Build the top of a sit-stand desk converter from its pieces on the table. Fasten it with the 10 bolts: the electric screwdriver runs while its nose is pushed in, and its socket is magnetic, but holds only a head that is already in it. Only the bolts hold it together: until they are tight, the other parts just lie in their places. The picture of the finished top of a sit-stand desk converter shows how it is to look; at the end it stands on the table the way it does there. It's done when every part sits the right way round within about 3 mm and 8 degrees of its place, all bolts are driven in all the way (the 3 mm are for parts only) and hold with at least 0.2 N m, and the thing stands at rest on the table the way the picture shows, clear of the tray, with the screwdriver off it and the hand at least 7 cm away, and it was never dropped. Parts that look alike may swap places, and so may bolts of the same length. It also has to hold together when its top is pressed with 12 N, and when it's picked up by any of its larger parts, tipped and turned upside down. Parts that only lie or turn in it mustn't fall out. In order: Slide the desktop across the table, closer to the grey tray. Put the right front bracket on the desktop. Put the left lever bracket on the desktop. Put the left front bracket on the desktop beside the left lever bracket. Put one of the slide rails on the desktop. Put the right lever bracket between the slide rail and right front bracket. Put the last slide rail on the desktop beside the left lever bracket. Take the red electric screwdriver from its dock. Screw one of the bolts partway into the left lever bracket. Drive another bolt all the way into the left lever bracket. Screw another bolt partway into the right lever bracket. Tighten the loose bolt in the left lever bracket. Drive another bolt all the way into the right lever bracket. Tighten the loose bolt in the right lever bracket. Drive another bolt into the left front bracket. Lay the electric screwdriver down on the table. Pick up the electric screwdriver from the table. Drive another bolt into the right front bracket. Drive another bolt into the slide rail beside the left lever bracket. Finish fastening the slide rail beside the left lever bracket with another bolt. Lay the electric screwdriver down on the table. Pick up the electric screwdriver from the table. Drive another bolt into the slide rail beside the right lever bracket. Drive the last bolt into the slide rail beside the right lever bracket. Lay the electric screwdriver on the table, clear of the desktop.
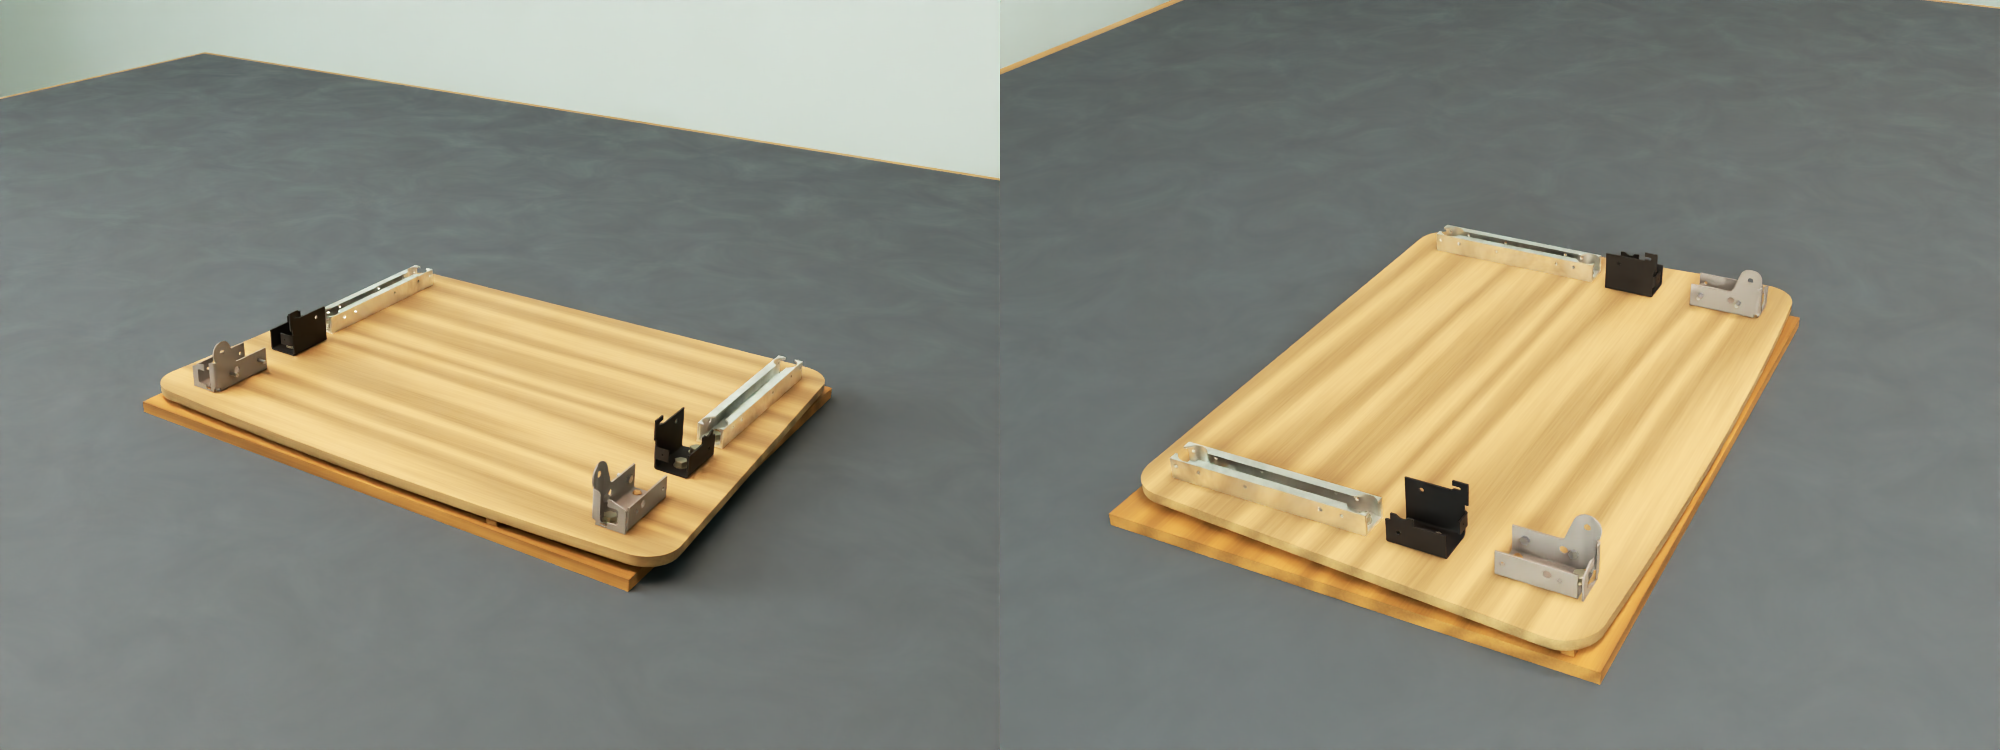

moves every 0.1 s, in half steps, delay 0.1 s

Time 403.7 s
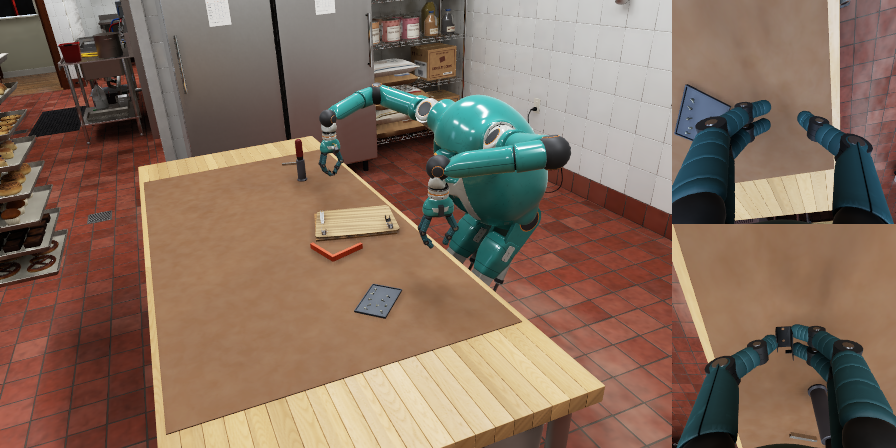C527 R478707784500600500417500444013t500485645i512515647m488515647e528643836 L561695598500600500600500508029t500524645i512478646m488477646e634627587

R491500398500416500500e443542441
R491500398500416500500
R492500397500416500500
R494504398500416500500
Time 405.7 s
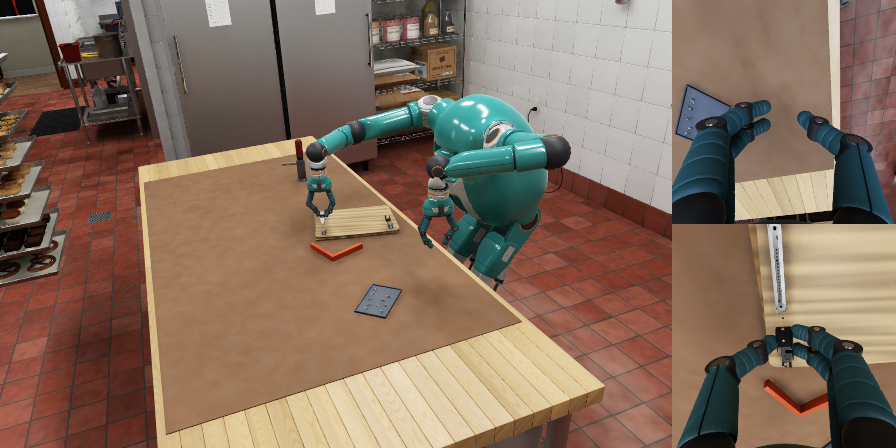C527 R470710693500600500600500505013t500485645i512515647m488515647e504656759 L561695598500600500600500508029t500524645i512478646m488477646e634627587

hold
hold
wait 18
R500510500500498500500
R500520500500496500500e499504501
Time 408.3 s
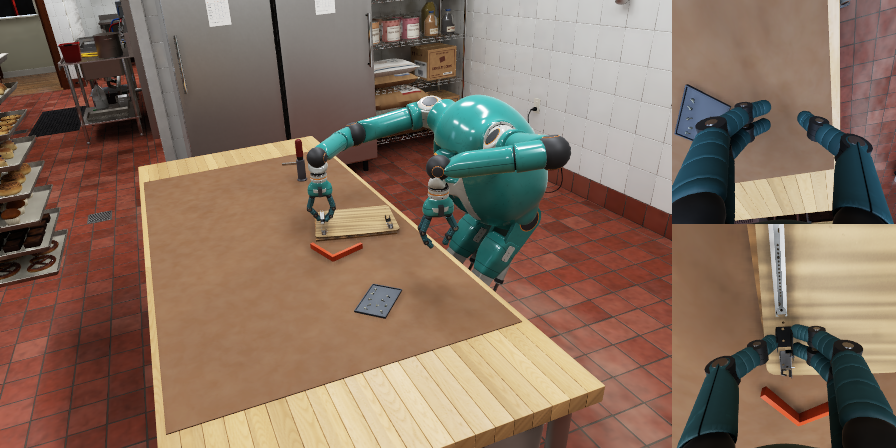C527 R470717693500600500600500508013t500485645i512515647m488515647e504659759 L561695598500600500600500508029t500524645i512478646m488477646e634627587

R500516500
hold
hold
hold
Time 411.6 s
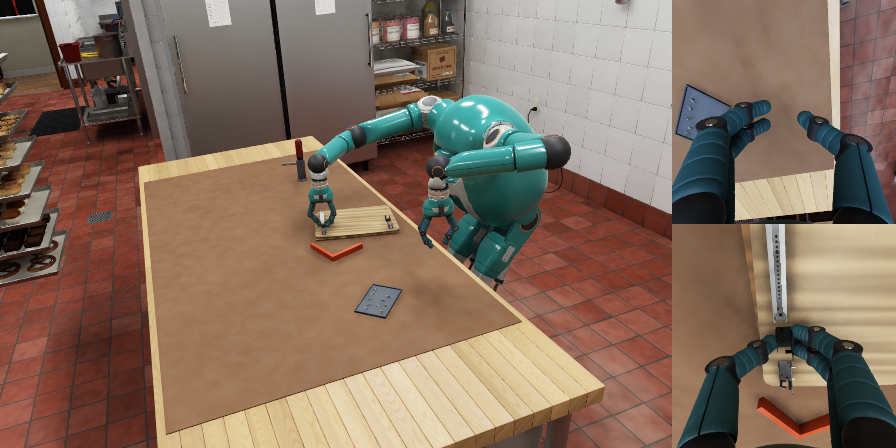C527 R470720693500600500600500508013t500485645i512515647m488515647e505661759 L561695598500600500600500508029t500524645i512478646m488477646e634627587

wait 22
Rt500505498i500496498m500495498
Rt500501500i500499500m500499500
Rt500499500i500502500m500502500
Rt500498500i500503500m500503500
Rt500496500i500504500m500504500
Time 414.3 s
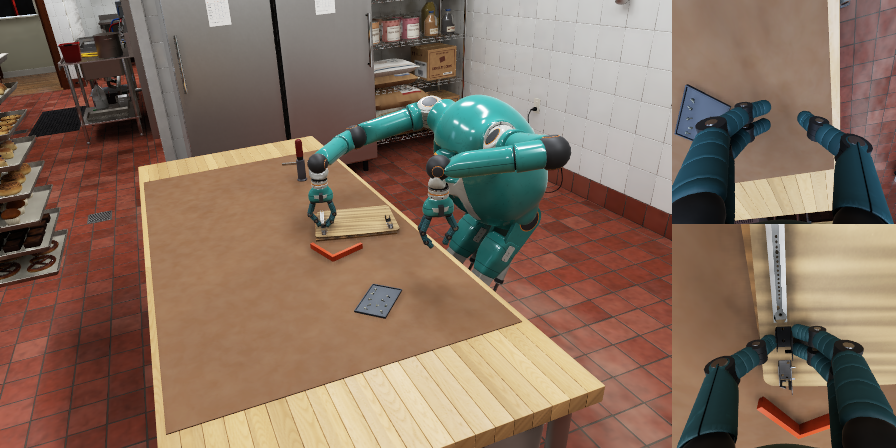C527 R470720693500600500600500508016t500483646i512516647m488516647e505661759 L561695598500600500600500508029t500524645i512478646m488477646e634627587

Rt500493500i500506500m500506500
hold
hold
hold
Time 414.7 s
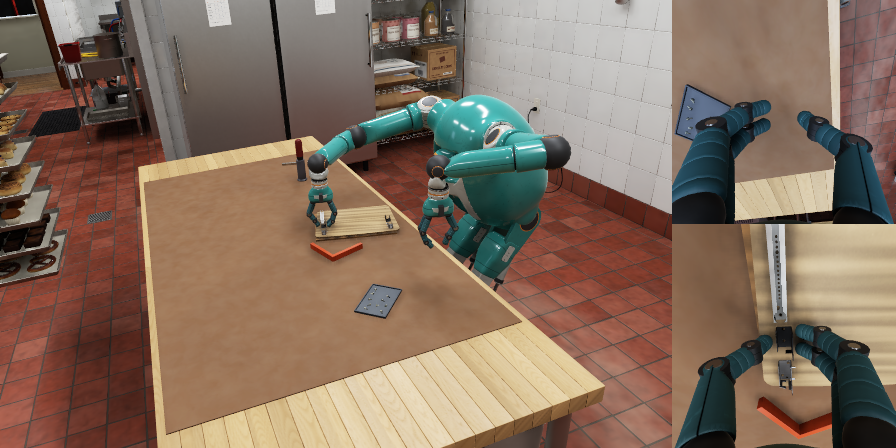C527 R470720693500600500600500508028t500477646i512522647m488522647e505661759 L561695598500600500600500508029t500524645i512478646m488477646e634627587

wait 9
R500492500
R500478500
R500464500
R500458500
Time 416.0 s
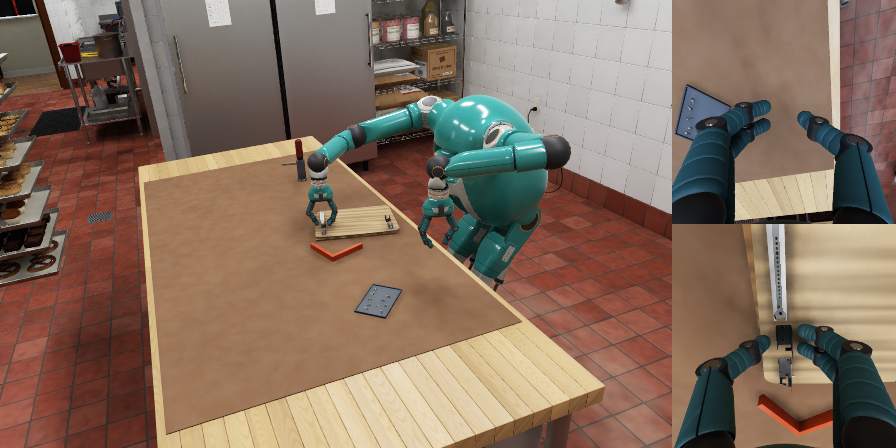C527 R470717693500600500600500508029t500476646i512523647m488522647e504659759 L561695598500600500600500508029t500524645i512478646m488477646e634627587

R500460500
R499468501
R499482501
R500494500
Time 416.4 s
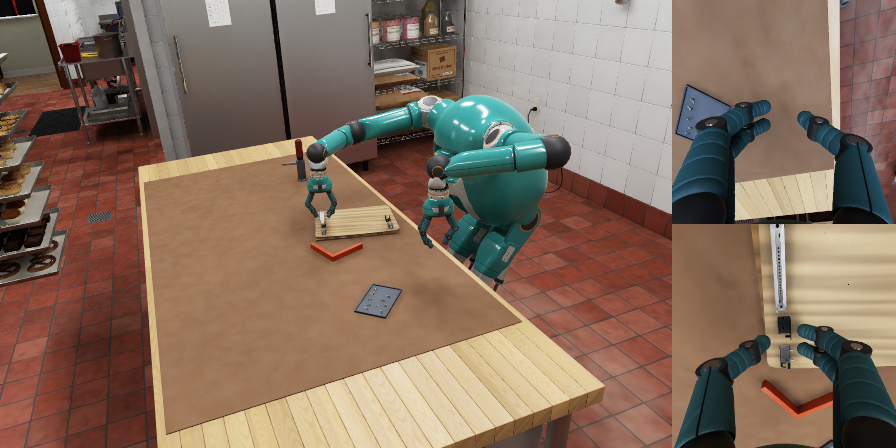C527 R470710693500600500600500508029t500476646i512523647m488522647e504656759 L561695598500600500600500508029t500524645i512478646m488477646e634627587

hold
hold
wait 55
B500499500
B500496500
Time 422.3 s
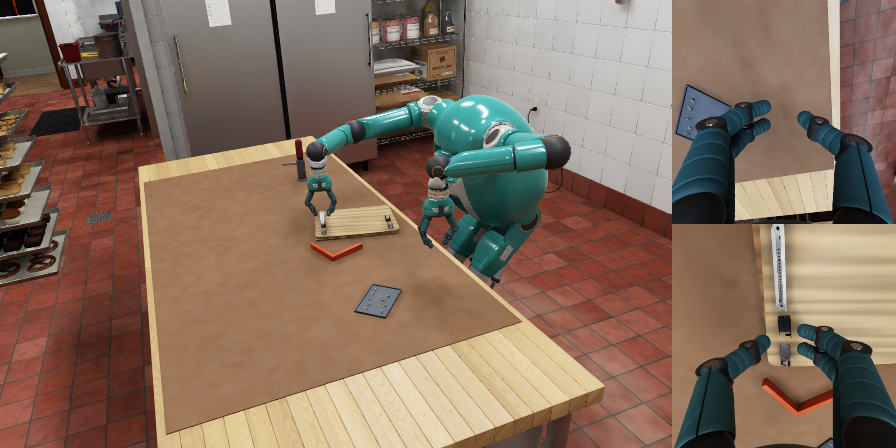C527 R470709693500600500600500508029t500476646i512523647m488523647e504656759 L561695598500600500600500508029t500524645i512478646m488477646e634627587

B500493500
B500489500
B500485500
B500481500
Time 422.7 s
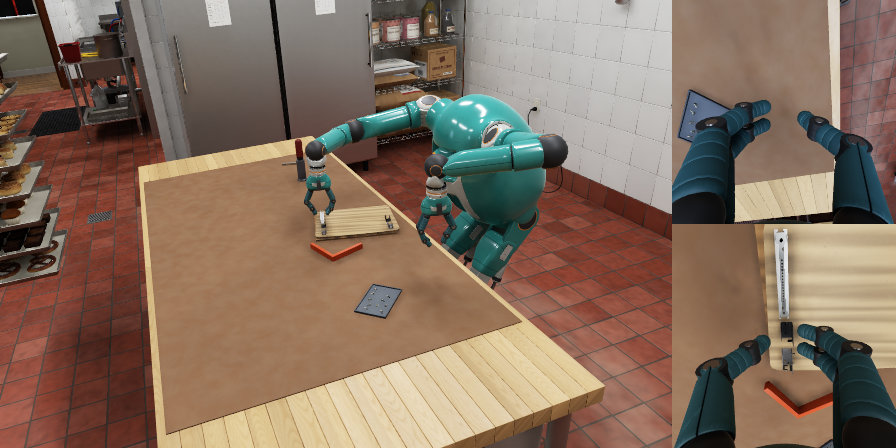C527 R468709697500600500600500508029t500476646i512523647m488523647e502656764 L559695602500600500600500508029t500524645i512478646m488477646e633627591

B500477500
B500474500
B500472499
B500470499
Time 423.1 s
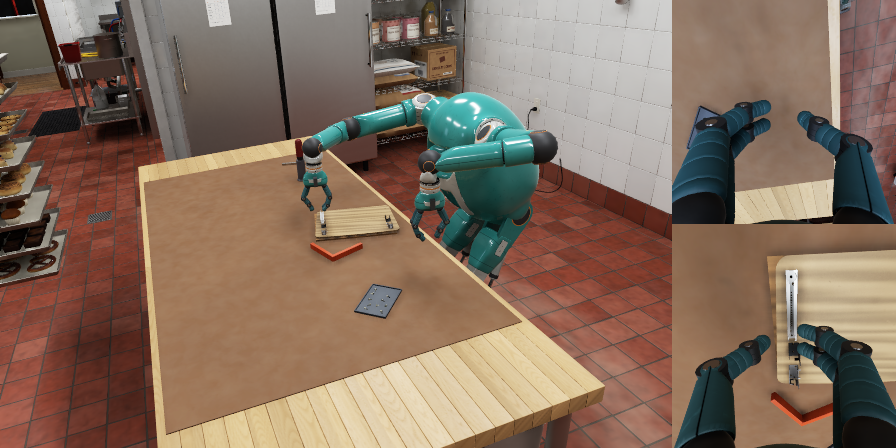C527 R464709707500600500600500508029t500476646i512523647m488522647e498656774 L555695613500600500600500508029t500524645i512478646m488477646e629627601

B500467500
B500465500
B500464500
B500463500
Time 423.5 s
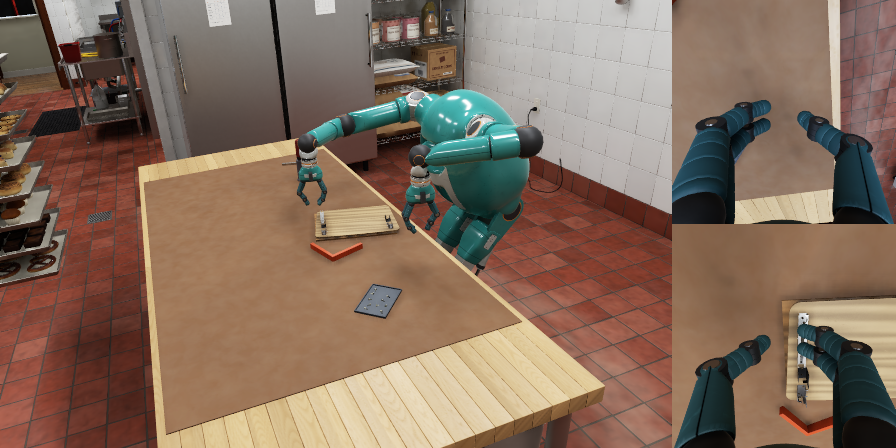C527 R459709722500600500600500508029t500476646i512523647m488522647e493656788 L550695627500600500600500508029t500524645i512478646m488477646e623627615

B500462500
B500462499
B500462499
B500463500
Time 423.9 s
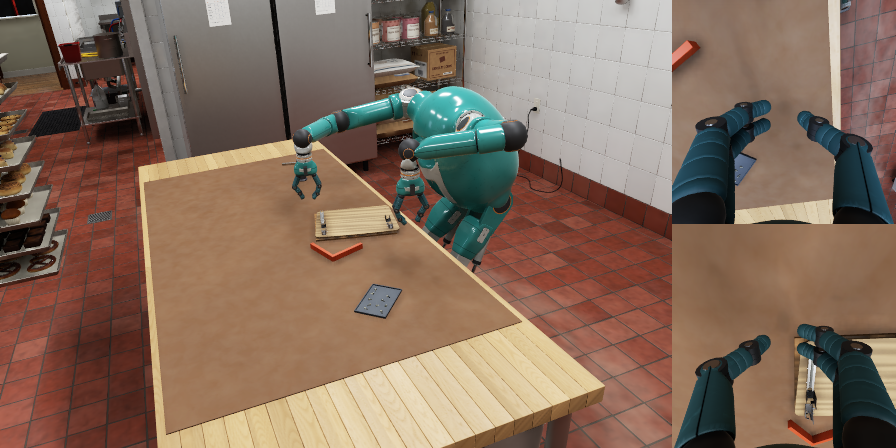C527 R453709738500600500600500507029t500476646i512523647m488523647e487656804 L544695643500600500600500508029t500524645i512478646m488477646e617627631

B500464500
B500465500
B500467500
B500469500
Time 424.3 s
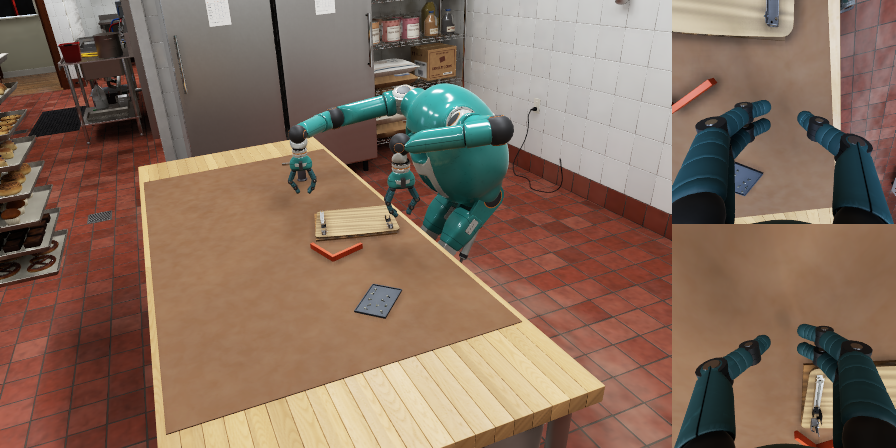C527 R448709752500600500600500508029t500476646i512523647m488522647e482656819 L539695657500600500600500508029t500524645i512478646m488477646e612627646

B500471499
B500474500
B500478500
B500481500
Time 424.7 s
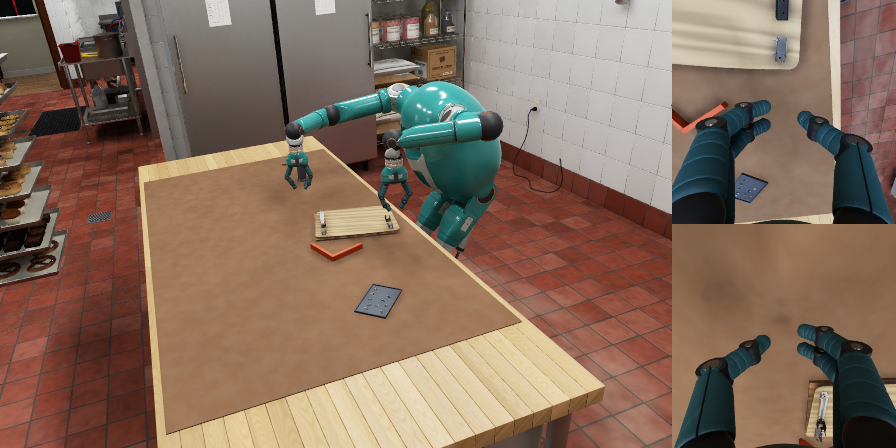C527 R444709763500600500600500507029t500476646i512523647m488523647e478656830 L535695668500600500600500508029t500524645i512478646m488477646e608627656

B500484500
B500488500
B499492500
B499496500
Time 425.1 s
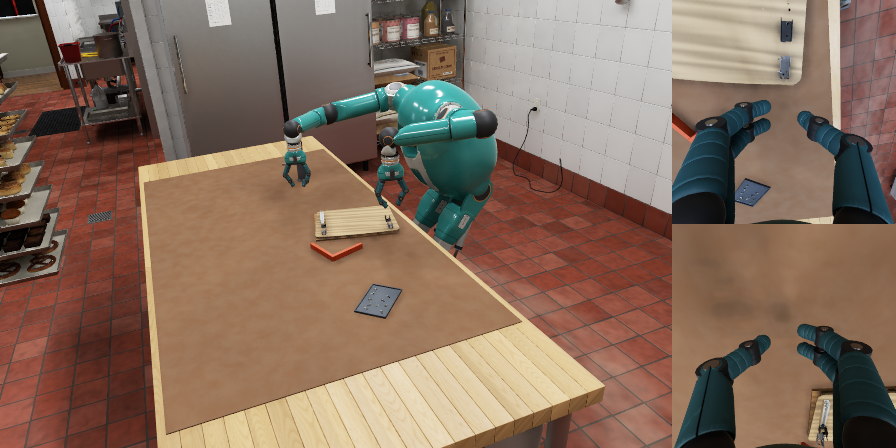C527 R442709769500600500600500507029t500476646i512523647m488522647e476656835 L533695674500600500600500508029t500524645i512478646m488477646e606627662

hold
hold
hold
hold
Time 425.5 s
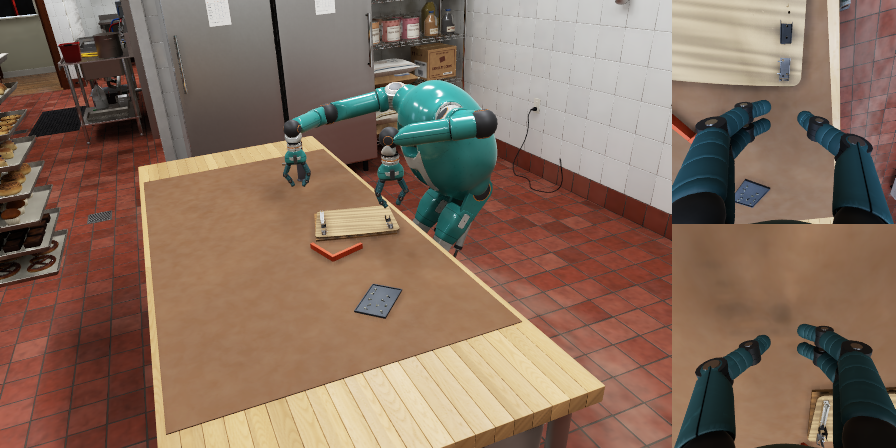C527 R442709769500600500600500507029t500476646i512523647m488522647e476656835 L533695674500600500600500508029t500524645i512478646m488477646e606627662

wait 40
R499500501t500498500i500502500m500502500
R490496513500502500500t500490500i500510500m500511500
R478490528500504500500m500510500
R462490550500506500500
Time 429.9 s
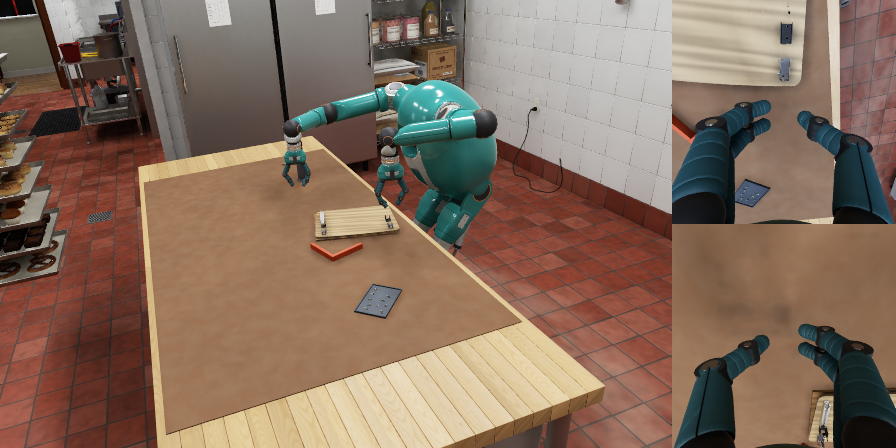C527 R441709771500600500600500506040t500471646i512528647m488528647e476655837 L533695674500600500600500508029t500524645i512478646m488477646e606627662

R448496570500510500500
R440500581500512500500
R437500584500512500500
R435498585500512500500
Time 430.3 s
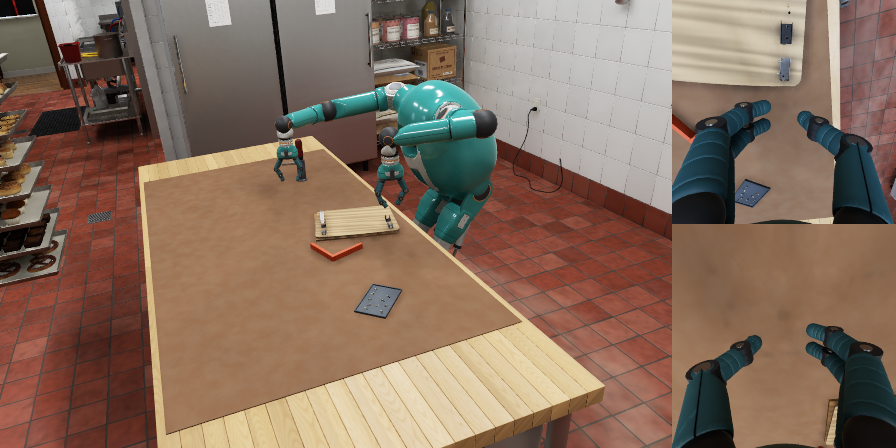C527 R429708786500600500600500499049t500466646i512533647m488533647e475654846 L533695674500600500600500508029t500524645i512478646m488477646e606627662

R435500585500512500500
R438502588500516500500
R447502591501520501500
R459500598501528501500
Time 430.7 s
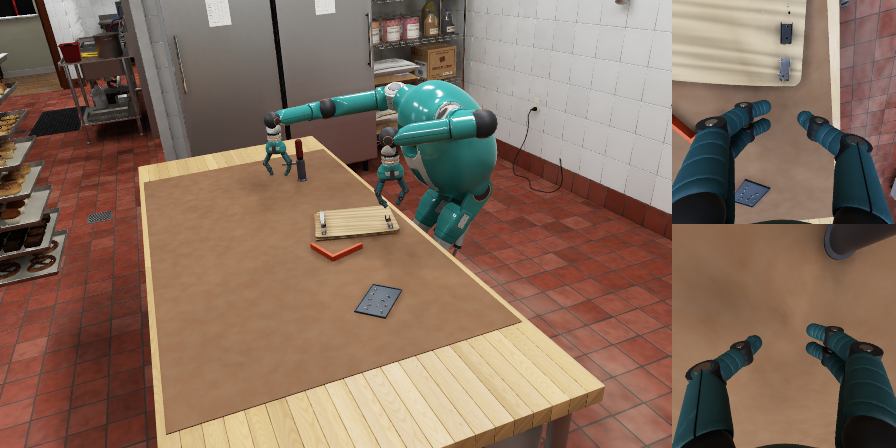C527 R415708805500600499599499488049t500466646i512533647m488533647e474653852 L533695674500600500600500508029t500524645i512478646m488477646e606627662

R472500602500536500500e502492558
R479500606500540500500
R485500606501540501500
R499500603501534501500
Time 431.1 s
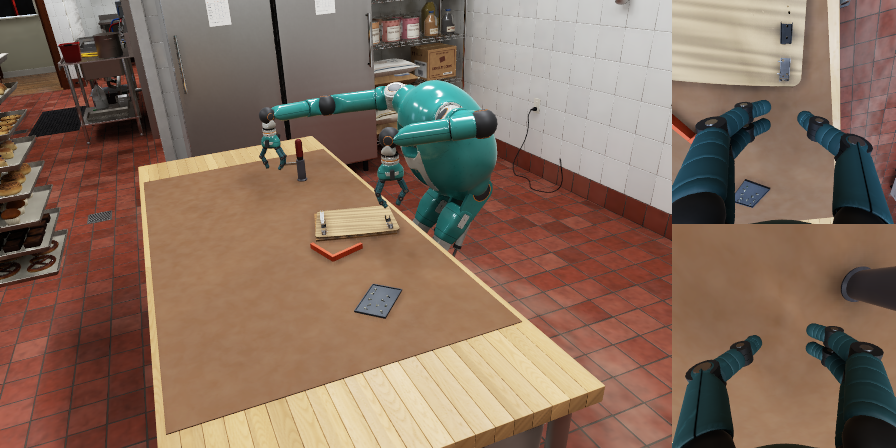C527 R409708828500600500592500462049t500466646i512533647m488533647e476652865 L533695674500600500600500508029t500524645i512478646m488477646e606627662

R513498603500526500500
R525498603500518500500
R533500600500514500500
R536502600500512500500
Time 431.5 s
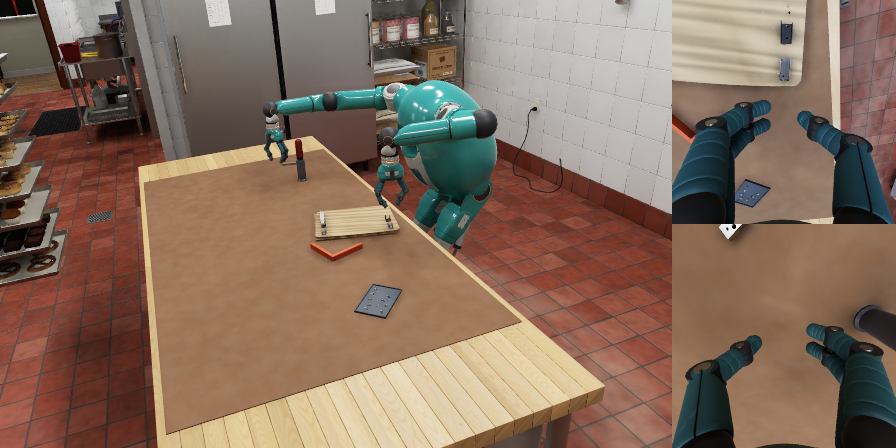C527 R413708850499600500584501445049t500466646i512533647m488533647e482652885 L533695674500600500600500508029t500524645i512478646m488477646e606627662

R536500600499512499500e544480580
R533500592499512499500
R529500579500510500500
R523502559501508499500
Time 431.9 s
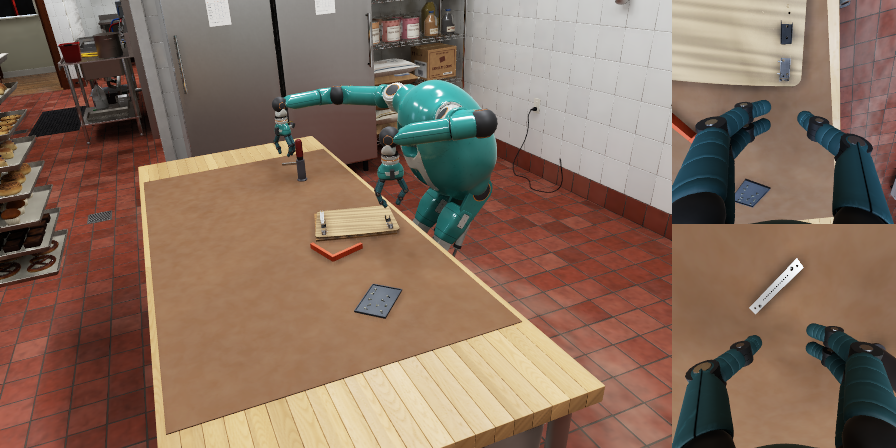C527 R421708871499600500578500438049t500466646i512533647m488533647e491648901 L533695674500600500600500508029t500524645i512478646m488477646e606627662

R516498544501506499500
R509500523
R503500508
hold
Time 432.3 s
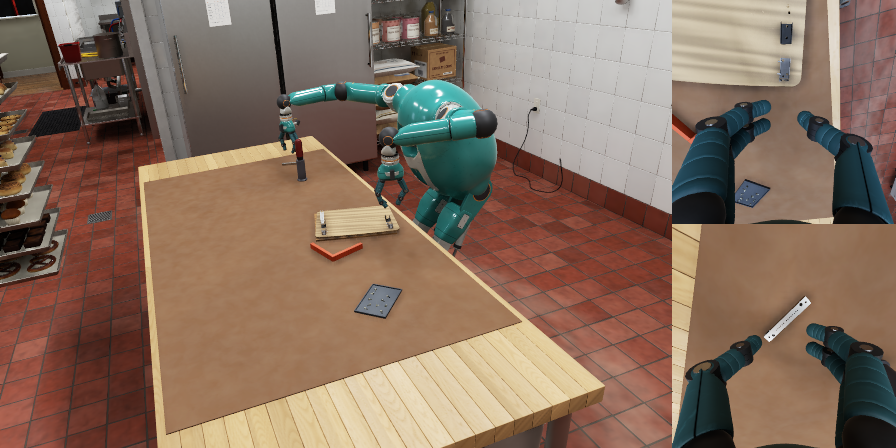C527 R424708879500600500576500435049t500466646i512533647m488533647e494647904 L533695674500600500600500508029t500524645i512478646m488477646e606627662

hold
hold
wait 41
R501506501499512501500
R501514504499530501500
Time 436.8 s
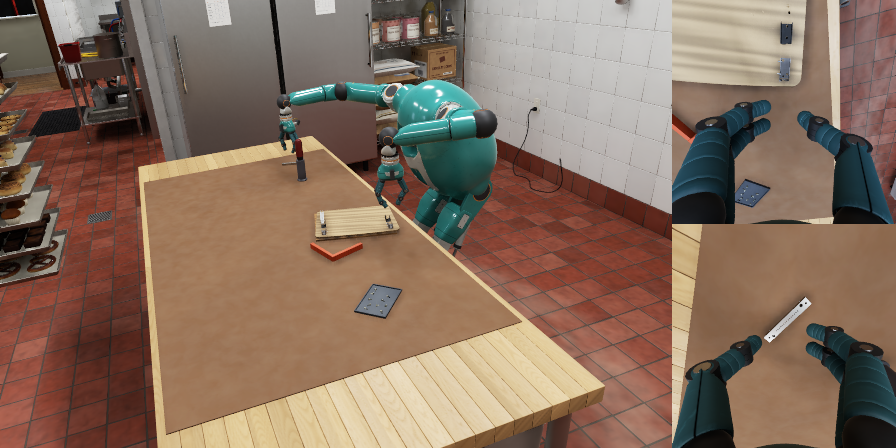C527 R423708879500600500575500434049t500466646i512533647m488533647e494647904 L533695674500600500600500508029t500524645i512478646m488477646e606627662

R500524506500548500500
R499532507499564499500
R500536508499570499500
R501536510500570500500
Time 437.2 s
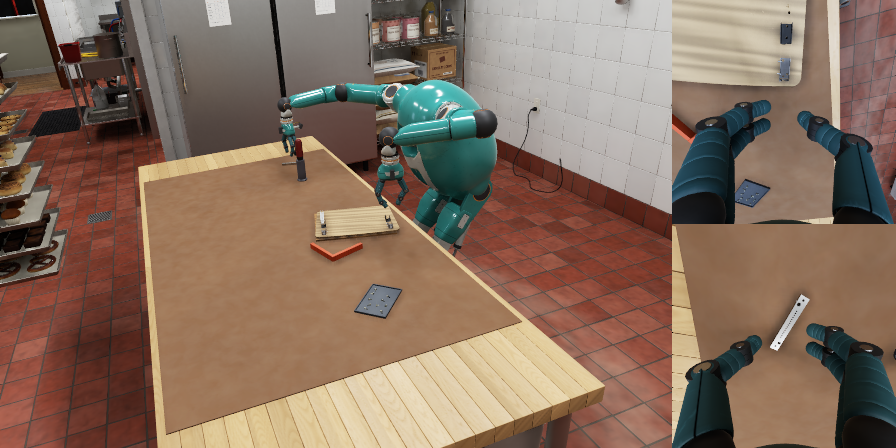C527 R424713881500600499544499410049t500466646i512533647m488533647e494650904 L533695674500600500600500508029t500524645i512478646m488477646e606627662

R501536507501558501500
R501534504500544500500
R500530503499526501500e500504500
R500524500
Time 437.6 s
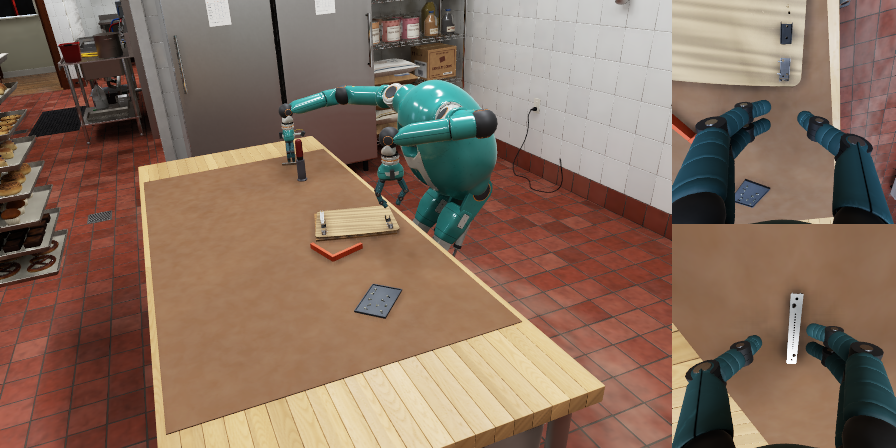C527 R424721882500600499506500400049t500466646i512533647m488533647e495652905 L533695674500600500600500508029t500524645i512478646m488477646e606627662

R500514500
hold
hold
hold
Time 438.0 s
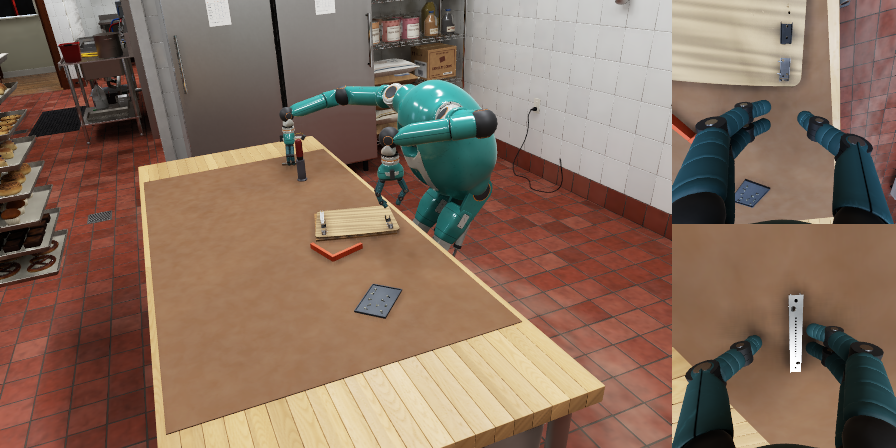C527 R424724882499600499504499400049t500466646i512533647m488533647e495652904 L533695674500600500600500508029t500524645i512478646m488477646e606627662

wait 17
R499500504501500499500
R499498510
R500496511
R500494514
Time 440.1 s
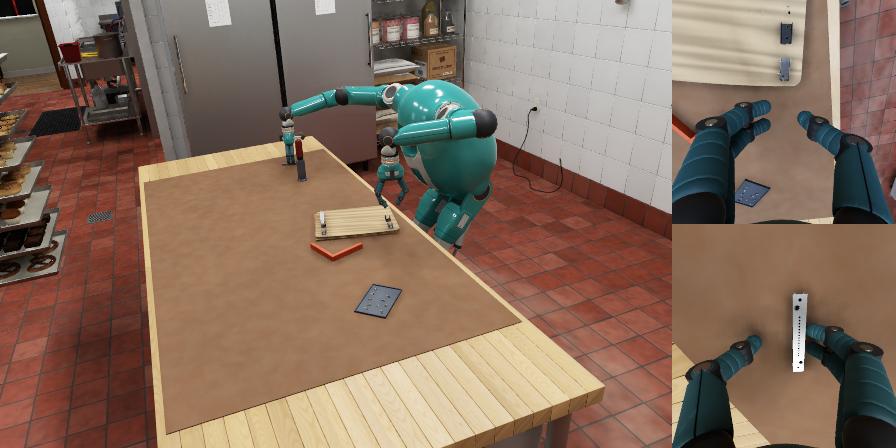C527 R424723884499600500504500400049t500466646i512533647m488533647e495652904 L533695674500600500600500508029t500524645i512478646m488477646e606627662

R500492514500502497500
R499492513
R499494510500500500500
R499496510
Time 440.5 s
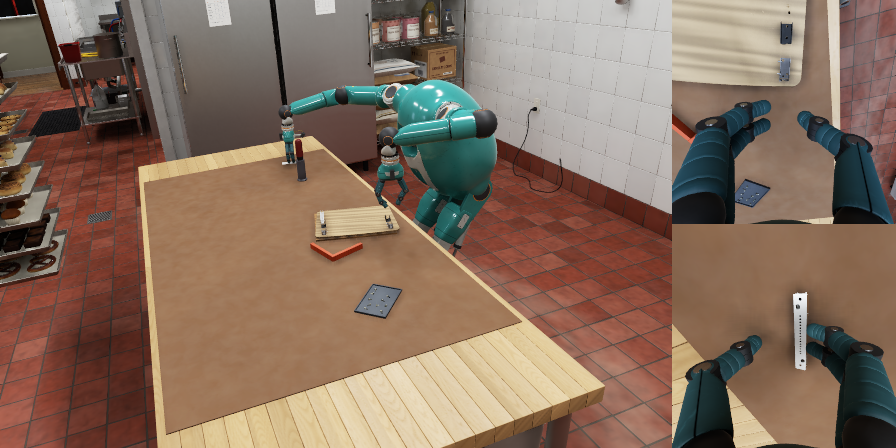C527 R423722886500600500504500400049t500466646i512533647m488533647e495652905 L533695674500600500600500508029t500524645i512478646m488477646e606627662

R500496508
R500498506
R500496503
R500494500
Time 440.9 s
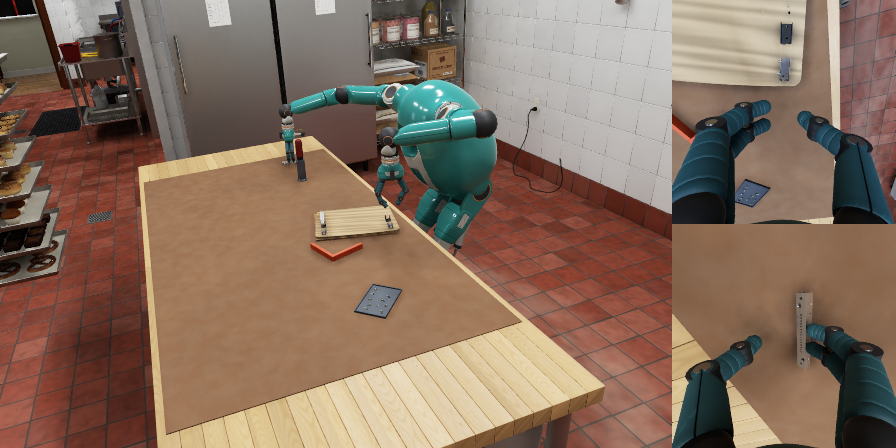C527 R424721888500600500504500400049t500466646i512533647m488533647e495651905 L533695674500600500600500508029t500524645i512478646m488477646e606627662

R500490500
R500490500
hold
hold
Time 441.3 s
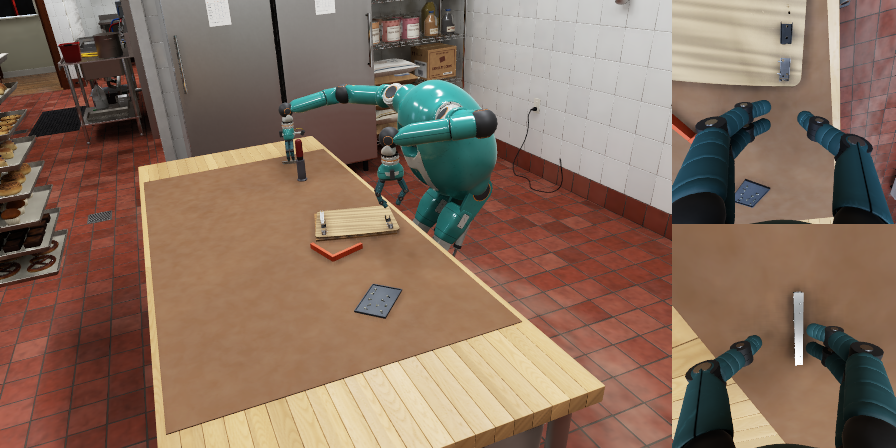C527 R424719888500600500504500400049t500466646i512533647m488533647e495651905 L533695674500600500600500508029t500524645i512478646m488477646e606627662

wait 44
R500506497500498500500
R499514493500496500500
R500518494
R499518499
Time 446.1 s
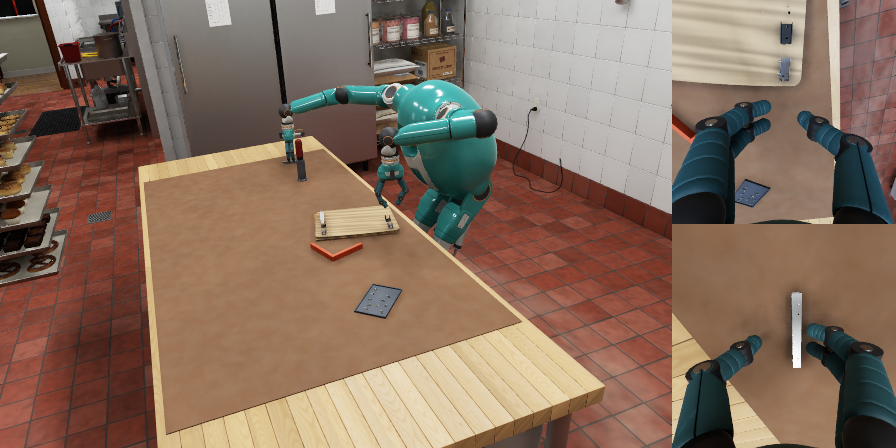C527 R423722887500600500505500400049t500466646i512533647m488533647e495652905 L533695674500600500600500508029t500524645i512478646m488477646e606627662

R500512500
hold
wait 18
R500500503
R500502506499500501500
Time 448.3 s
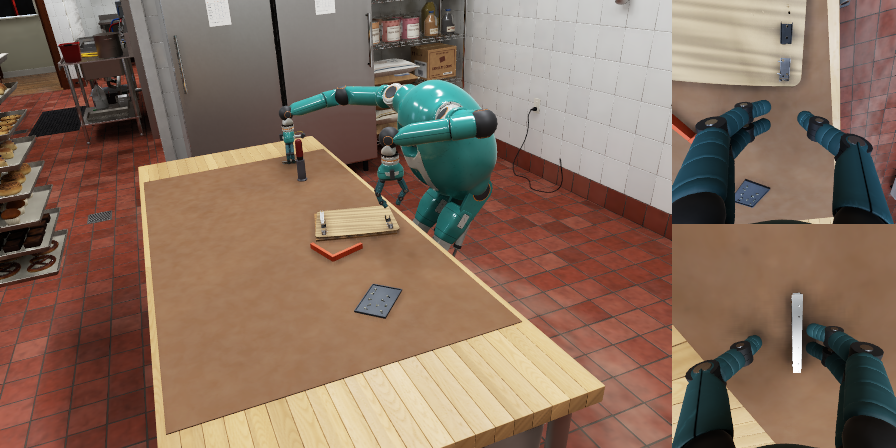C527 R423723887500600500505500400049t500466646i512533647m488533647e495653905 L533695674500600500600500508029t500524645i512478646m488477646e606627662

R499500510
R499494513
R499490513
R499492513
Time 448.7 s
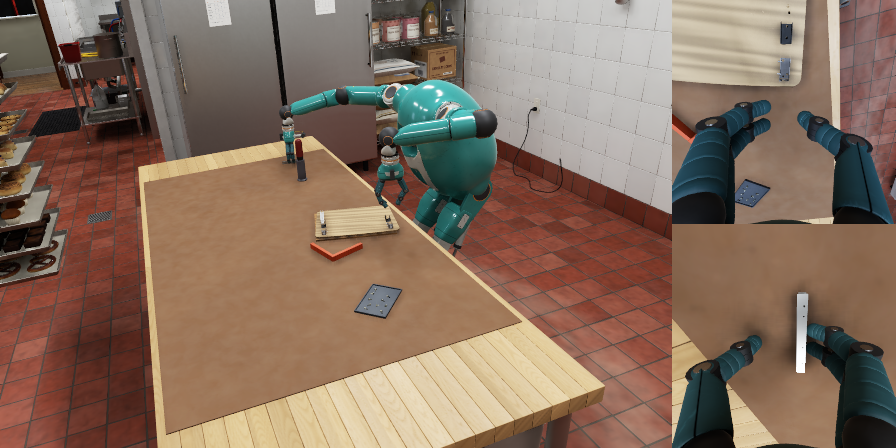C527 R423723889500600499505499400049t500466646i512533647m488533647e496652905 L533695674500600500600500508029t500524645i512478646m488477646e606627662

R500496511
R500498508
R500496506
R500494503
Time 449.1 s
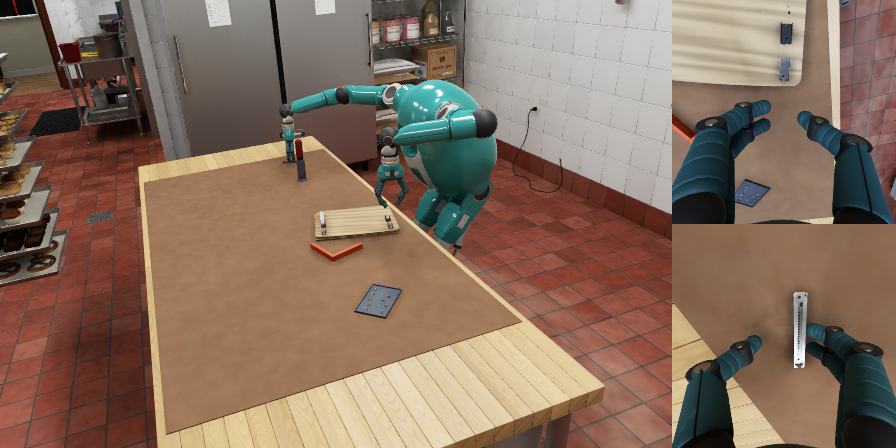C527 R423722891500600499505499400049t500466646i512533647m488533647e496651906 L533695674500600500600500508029t500524645i512478646m488477646e606627662

R499492501
R500490500
R500492500
R500496500
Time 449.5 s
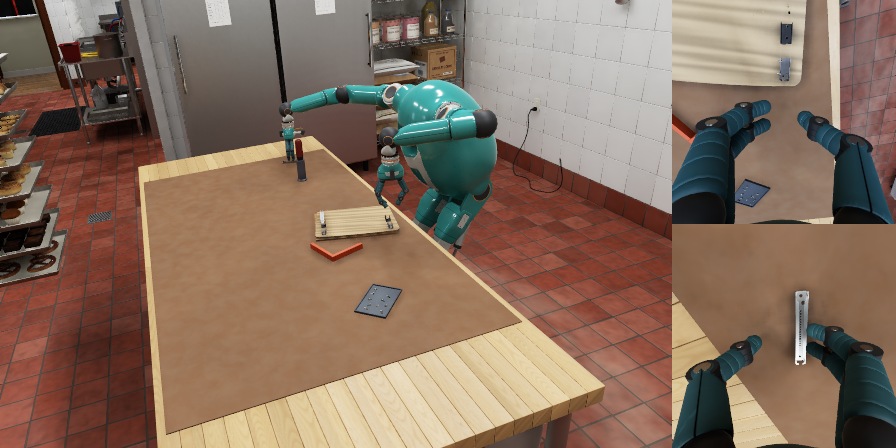C527 R423720892500600499505499400049t500466646i512533647m488533647e496651906 L533695674500600500600500508029t500524645i512478646m488477646e606627662

hold
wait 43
R500498500
R500482494
R501466487
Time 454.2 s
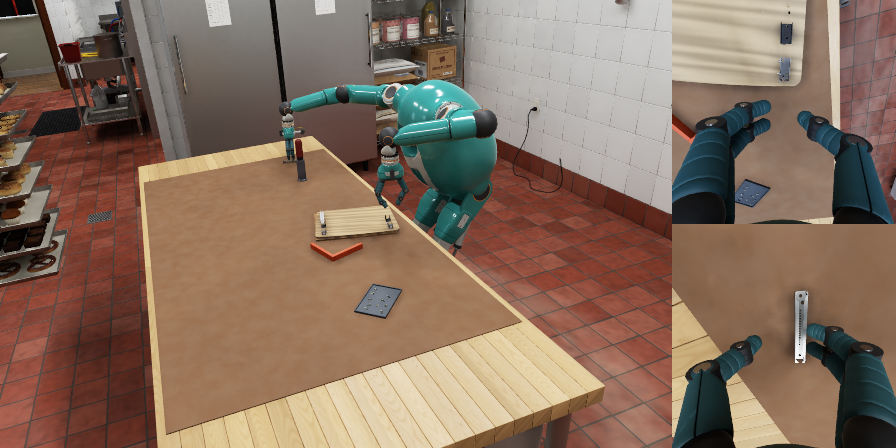C527 R423718891500600499505499400049t500466646i512533647m488533647e496650906 L533695674500600500600500508029t500524645i512478646m488477646e606627662

R503470477501502501500
R503484469
R501494479501500499500
hold
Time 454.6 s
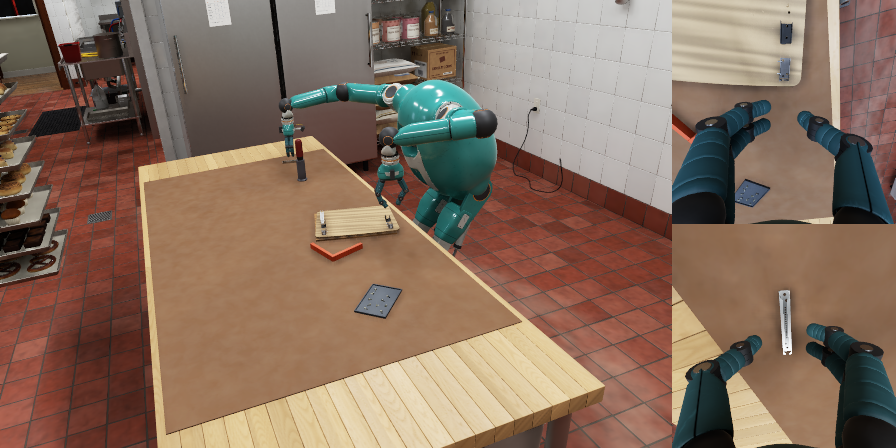C527 R424714886499600500505500400049t500466646i512533647m488533647e496648906 L533695674500600500600500508029t500524645i512478646m488477646e606627662

hold
hold
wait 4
Rt500495501i500504501m500504501
Rt500484504i500516503m500516503
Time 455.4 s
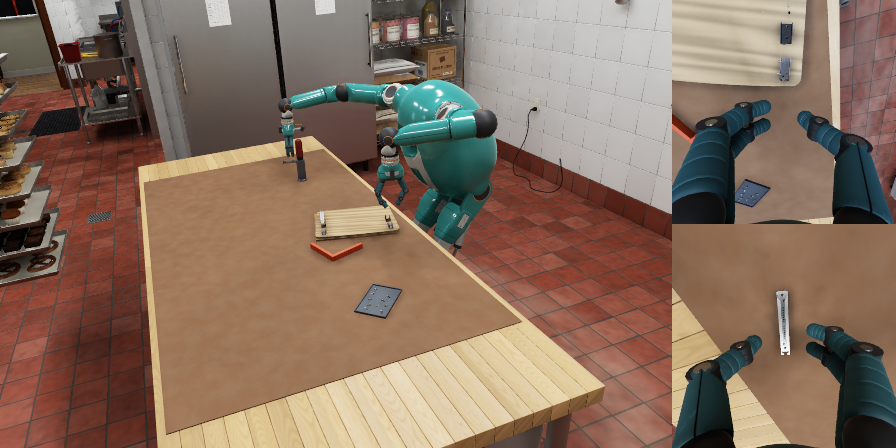C527 R424714886500600500505500400051t500465646i512533647m488534647e496649906 L533695674500600500600500508029t500524645i512478646m488477646e606627662

Rt500473503i500530502m500530502
Rt500465498i500533499m500532499
Rt500475497m500523497
Rt500486497i500514497m500514497
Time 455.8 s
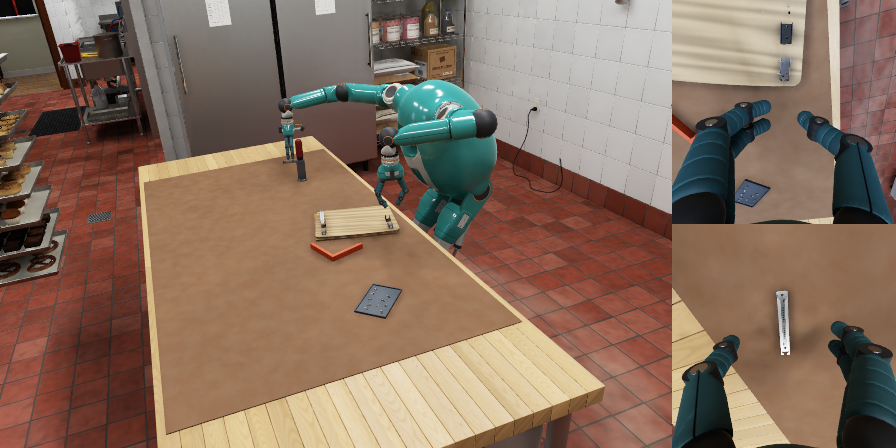C527 R424714886500600500505500400120t500430647i512567648m488567648e496649906 L533695674500600500600500508029t500524645i512478646m488477646e606627662

Rt500495498
Rt500498499
hold
hold
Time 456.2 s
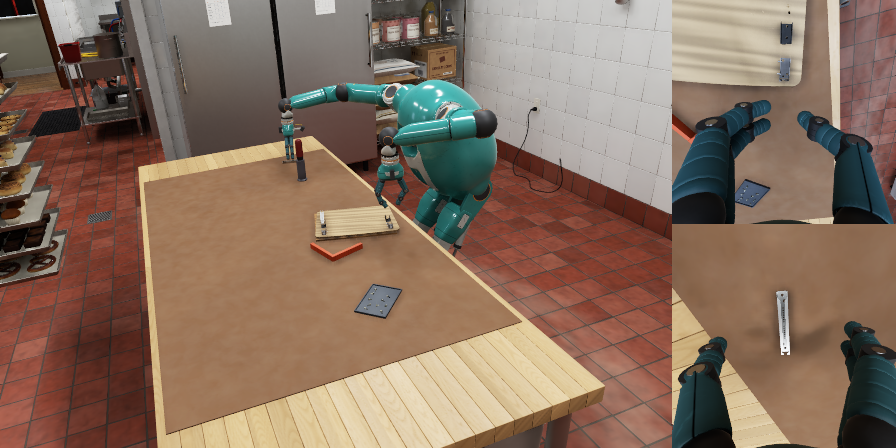C527 R424714886500600500505500400126t500425645i512574647m488574647e496649906 L533695674500600500600500508029t500524645i512478646m488477646e606627662

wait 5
R500502500t500508500i500493500m500493500
R500508500t500513500i500488500m500488500
R500514500t500512500i500489500m500489500
R500518500t500509499i500490499m500490499
